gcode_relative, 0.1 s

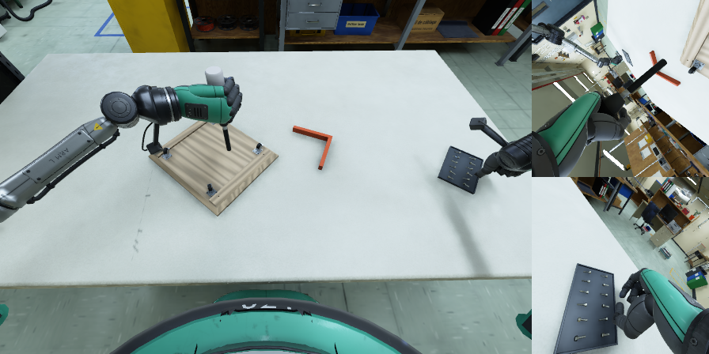R 473 -616 29, 4 -7 -100, 49 -87 8, 2, tips 17 35 106, 18 60 108, 7 44 74, -10 40 66, -21 39 60. L 533 67 252, 90 -41 -13, 43 89 15, 0, tips 35 -63 103, 20 -37 69, 5 -36 69, -9 -31 66, -21 -30 64. Base. Head 0 52. Camera 111 0 561, 54 0 -84, 0 -100 0

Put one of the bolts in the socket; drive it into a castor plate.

T1 G91 G1 X0.0 Y0.0 Z0.0 A0.0 B0.0 C0.0 S1.9
